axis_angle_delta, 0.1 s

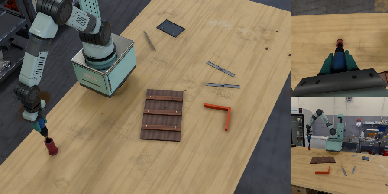R 2 -483 218, -5 -2 -100, -16 99 -1, 36. Camera 917 -1001 1465, -37 53 -77, 86 51 -6

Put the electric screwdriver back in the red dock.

position: -0.1 0.0 -2.5; rotation: 0.42 0.88 -0.24 0.3; gripper: 0.0
